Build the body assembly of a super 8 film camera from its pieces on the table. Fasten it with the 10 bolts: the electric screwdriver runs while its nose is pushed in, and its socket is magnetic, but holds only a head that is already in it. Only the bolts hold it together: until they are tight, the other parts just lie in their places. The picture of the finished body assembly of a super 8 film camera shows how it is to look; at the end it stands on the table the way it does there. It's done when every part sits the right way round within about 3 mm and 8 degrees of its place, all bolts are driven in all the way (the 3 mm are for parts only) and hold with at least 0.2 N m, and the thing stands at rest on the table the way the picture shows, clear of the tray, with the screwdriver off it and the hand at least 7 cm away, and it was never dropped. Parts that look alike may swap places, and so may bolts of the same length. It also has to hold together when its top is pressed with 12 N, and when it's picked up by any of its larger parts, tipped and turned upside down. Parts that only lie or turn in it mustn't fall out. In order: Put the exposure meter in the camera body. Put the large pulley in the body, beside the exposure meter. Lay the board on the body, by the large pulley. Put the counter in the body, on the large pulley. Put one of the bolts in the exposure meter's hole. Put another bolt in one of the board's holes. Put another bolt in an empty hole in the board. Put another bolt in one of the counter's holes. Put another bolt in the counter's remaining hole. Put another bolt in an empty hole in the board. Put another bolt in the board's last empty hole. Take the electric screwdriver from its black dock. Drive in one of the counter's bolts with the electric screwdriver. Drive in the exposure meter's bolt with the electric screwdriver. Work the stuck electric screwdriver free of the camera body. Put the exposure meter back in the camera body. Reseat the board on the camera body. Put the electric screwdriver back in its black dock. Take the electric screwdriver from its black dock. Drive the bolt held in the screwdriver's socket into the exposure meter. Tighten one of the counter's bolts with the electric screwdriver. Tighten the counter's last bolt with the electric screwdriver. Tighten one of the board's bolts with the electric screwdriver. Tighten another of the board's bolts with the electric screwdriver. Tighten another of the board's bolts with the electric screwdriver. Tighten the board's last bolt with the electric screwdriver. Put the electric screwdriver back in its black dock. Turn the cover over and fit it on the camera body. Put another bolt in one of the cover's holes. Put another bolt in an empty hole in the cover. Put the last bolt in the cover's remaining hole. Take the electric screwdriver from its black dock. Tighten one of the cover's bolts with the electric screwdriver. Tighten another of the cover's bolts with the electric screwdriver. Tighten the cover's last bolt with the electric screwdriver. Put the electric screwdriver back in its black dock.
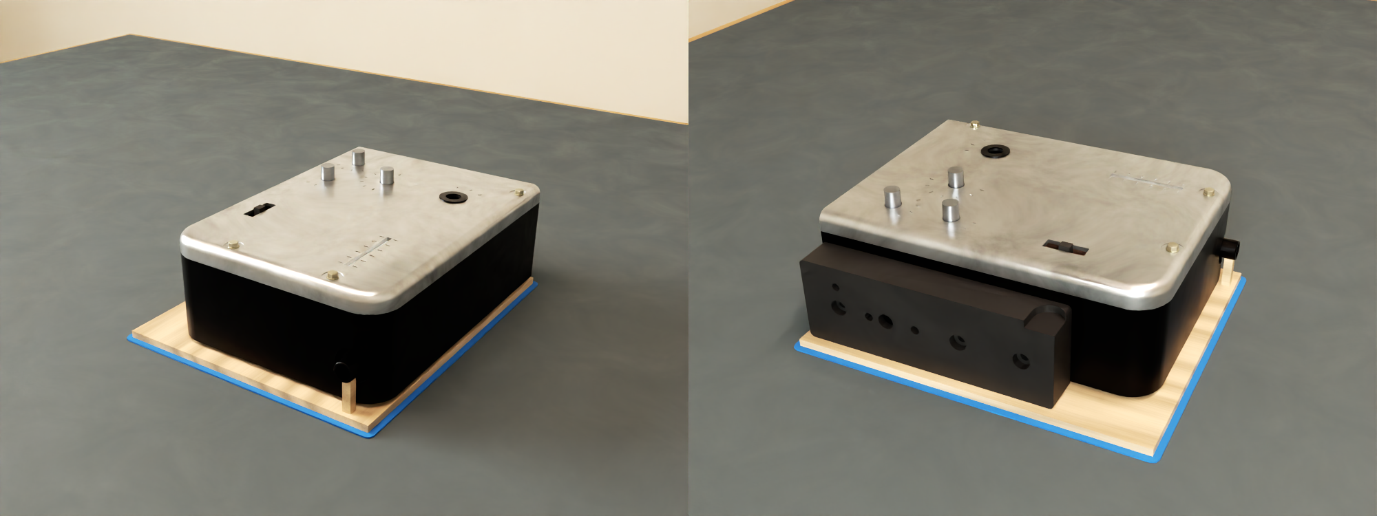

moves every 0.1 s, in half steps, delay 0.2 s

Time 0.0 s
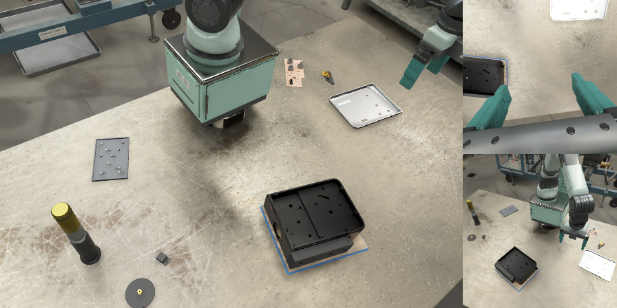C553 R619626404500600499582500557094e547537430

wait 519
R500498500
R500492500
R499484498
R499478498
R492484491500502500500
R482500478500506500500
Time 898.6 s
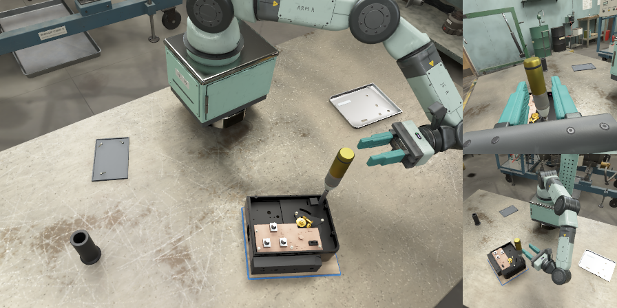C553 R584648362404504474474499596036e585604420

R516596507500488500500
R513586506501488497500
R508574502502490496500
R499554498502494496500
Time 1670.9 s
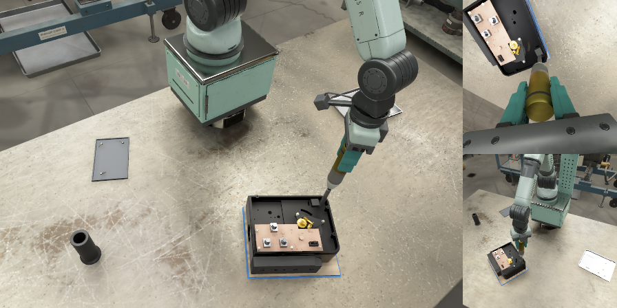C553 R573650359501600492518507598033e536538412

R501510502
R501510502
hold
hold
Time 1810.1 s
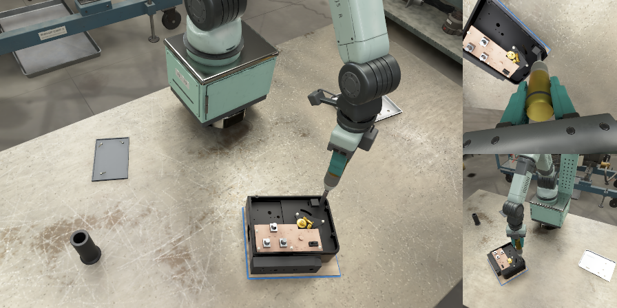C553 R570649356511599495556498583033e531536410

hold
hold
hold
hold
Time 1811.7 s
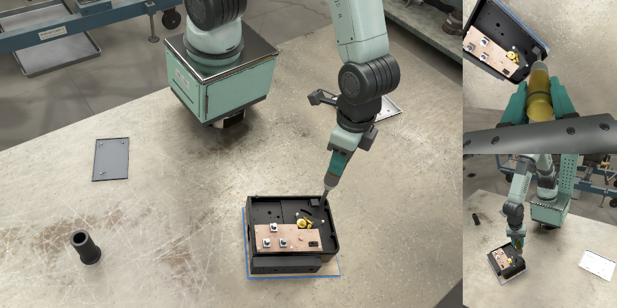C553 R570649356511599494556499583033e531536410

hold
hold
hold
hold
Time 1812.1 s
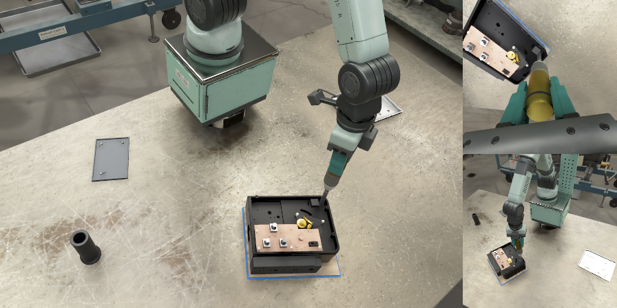C553 R570649356511599494556499583033e531536410

hold
hold
hold
hold
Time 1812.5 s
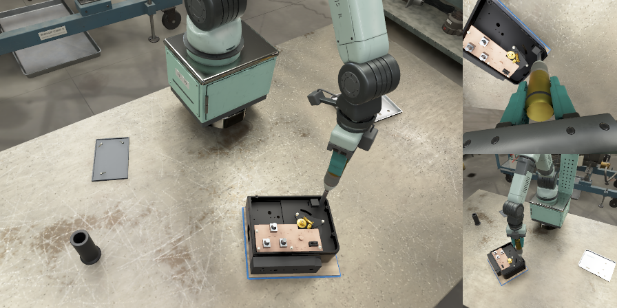C553 R570649356511599494556499583033e531536410

hold
hold
hold
hold
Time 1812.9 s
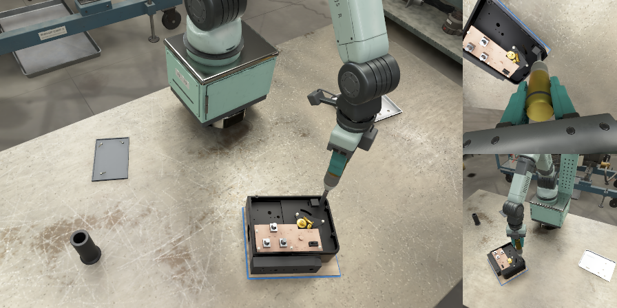C553 R570649356511599494556499583033e531536410

hold
hold
hold
hold
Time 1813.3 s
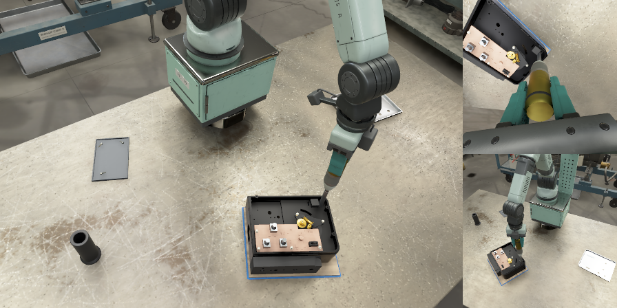C553 R570649356511599494556499583033e531536411

hold
hold
hold
R498500497
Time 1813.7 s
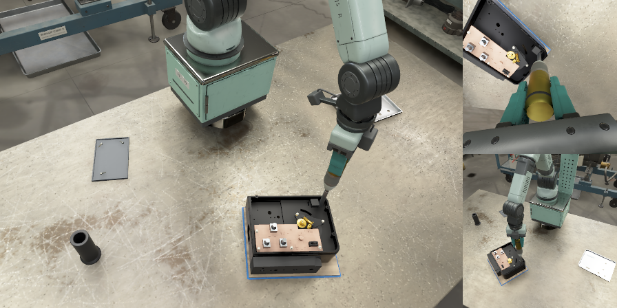C553 R570649356511599494556499583033e531536410

R500500496503500498500
hold
hold
hold
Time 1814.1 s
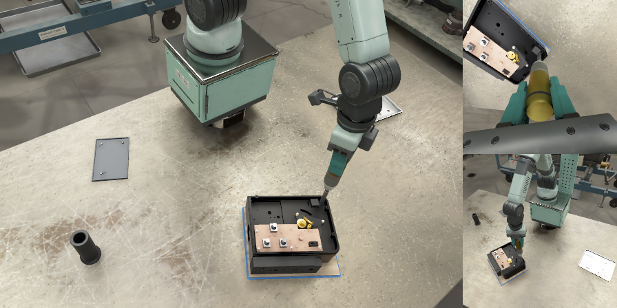C553 R570649356510599495556499583033e532536410

hold
hold
hold
hold
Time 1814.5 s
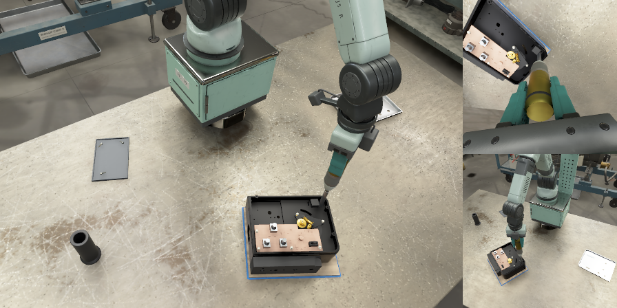C553 R570649356510599495556498583033e532536410

hold
hold
hold
hold
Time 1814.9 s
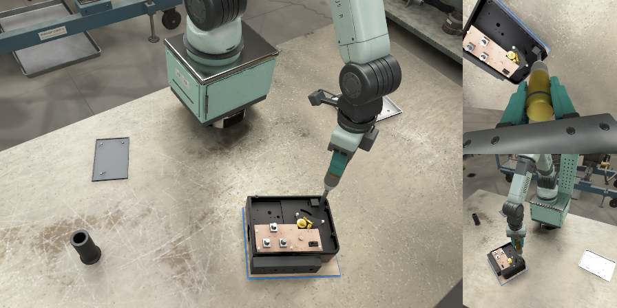C553 R570649356510599495556499583033e532536410

hold
hold
hold
hold
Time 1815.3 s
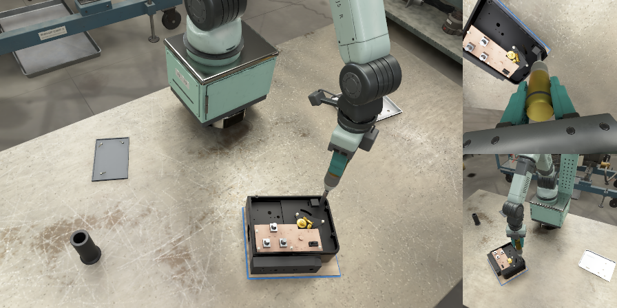C553 R570649356510599495556499583033e532537410

hold
hold
hold
hold
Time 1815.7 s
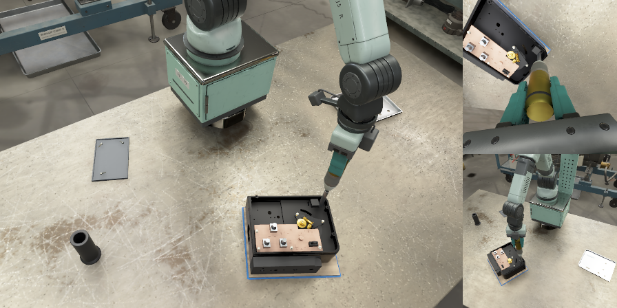C553 R570649356510599495556499583033e532537410

hold
hold
hold
hold
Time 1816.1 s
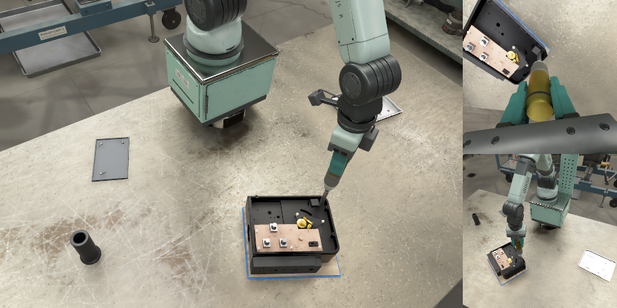C553 R570649356510599495556498583033e532536410

hold
hold
hold
hold
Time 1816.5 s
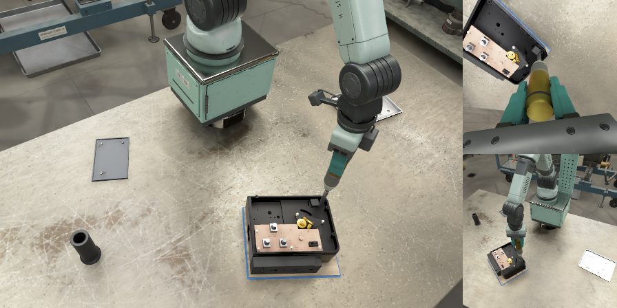C553 R570649356510599495556498583033e532537410

hold
hold
R498500497503502498500
hold
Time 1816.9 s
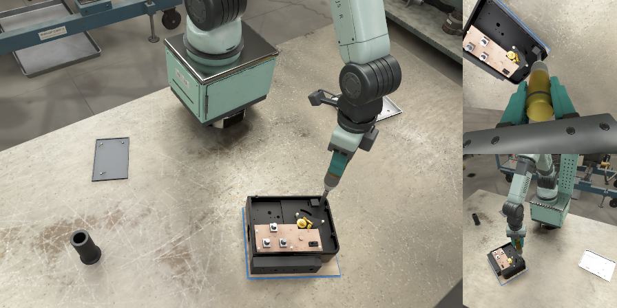C553 R570649356510599495556499583033e532537410

hold
hold
R496500498
hold
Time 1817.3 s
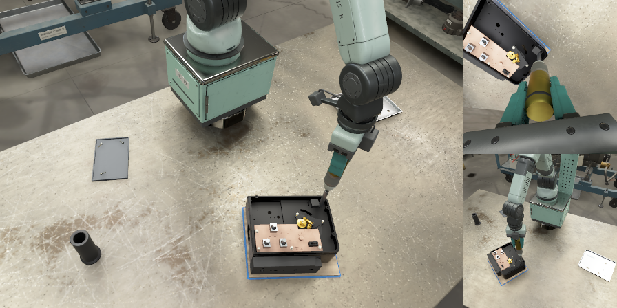C553 R570649356510599495557498582033e532537410

hold
hold
hold
hold
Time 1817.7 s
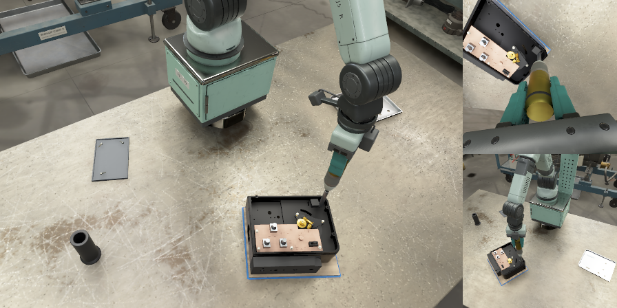C553 R570649356510599495557498582033e532536410

hold
hold
hold
hold
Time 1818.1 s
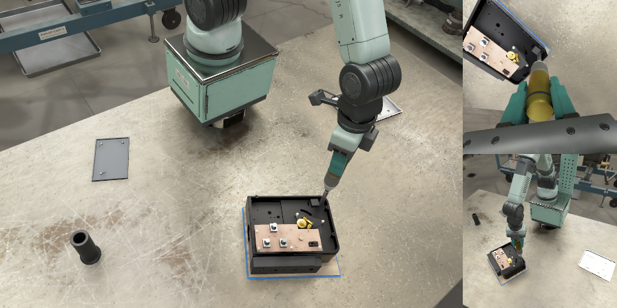C553 R570649356510599495557498582033e532536410

hold
hold
hold
R497500495
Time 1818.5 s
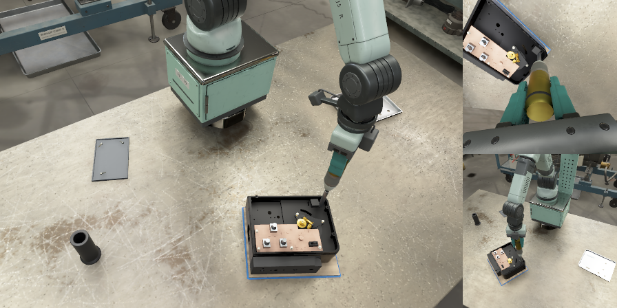C553 R570649356510599495557499582033e532537410

R497500495506500499500
R497500495
hold
hold
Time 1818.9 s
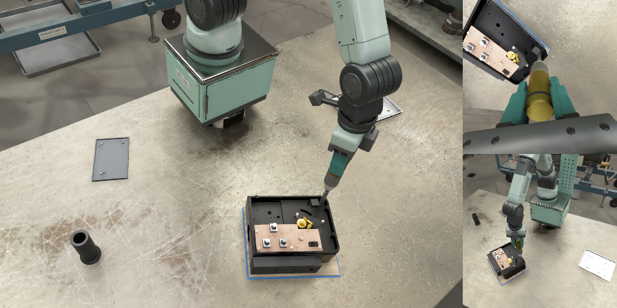C553 R570649356510599495557498582033e532537410

hold
hold
hold
hold
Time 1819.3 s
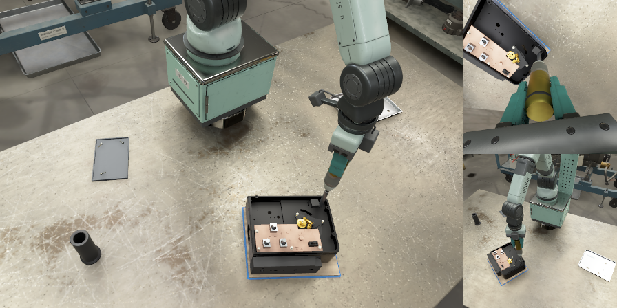C553 R570649356510599495556498582033e532537410

hold
hold
hold
hold
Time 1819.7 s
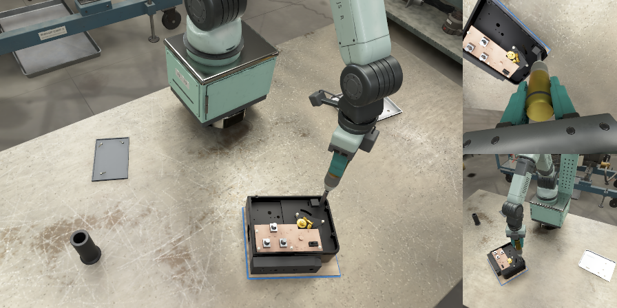C553 R570649355510599496557498582033e532537410

hold
hold
hold
hold
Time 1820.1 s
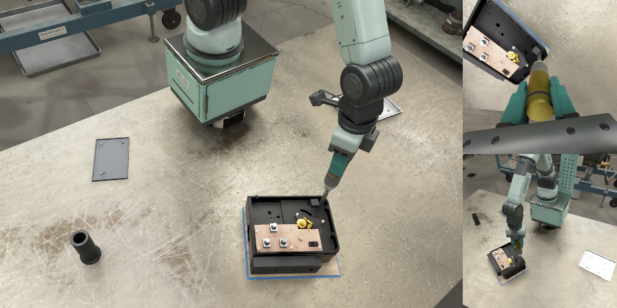C553 R570649356510599495557498582033e532537410

hold
hold
hold
hold
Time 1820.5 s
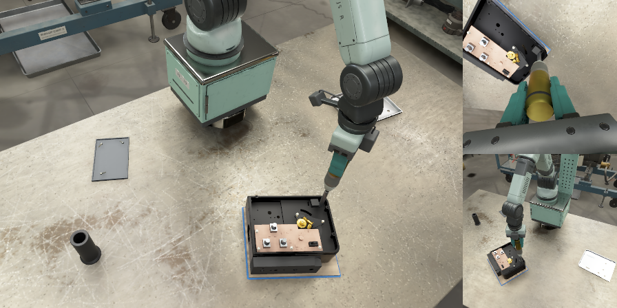C553 R570649356510599495557498582033e532537410

hold
hold
R495500496
R493500497505500497500
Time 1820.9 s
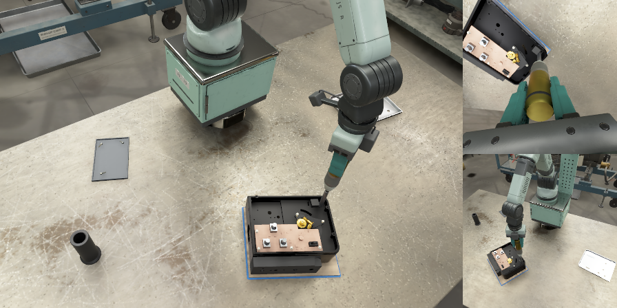C553 R570649356510599495557498582033e532537410

R493500497504500495500
hold
R495498496504500495500
hold
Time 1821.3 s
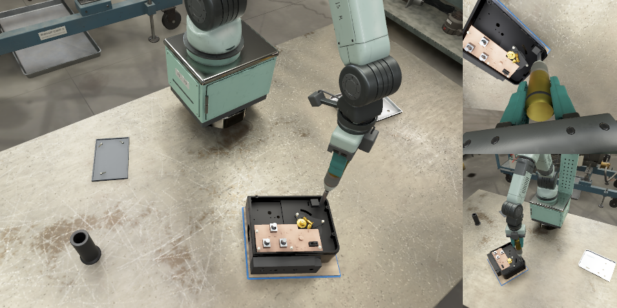C553 R570649355511599496556498583033e531537410

hold
hold
hold
hold
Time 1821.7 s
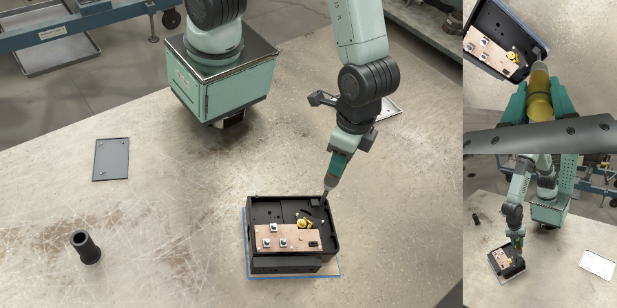C553 R569649355511599496556497583033e531537410

hold
hold
hold
hold
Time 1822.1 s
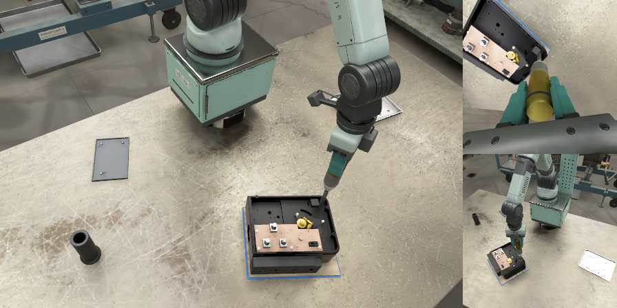C553 R569649356511599495556497583033e531537410

hold
hold
hold
hold
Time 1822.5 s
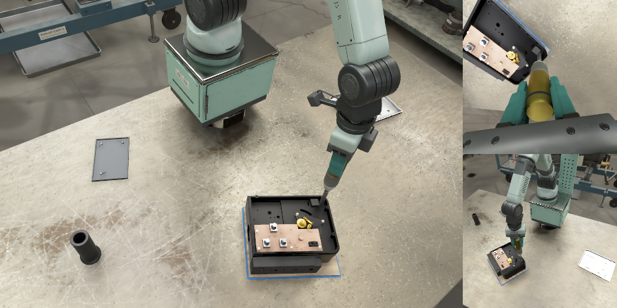C553 R569649355511599496556497583033e531537410

hold
hold
hold
hold
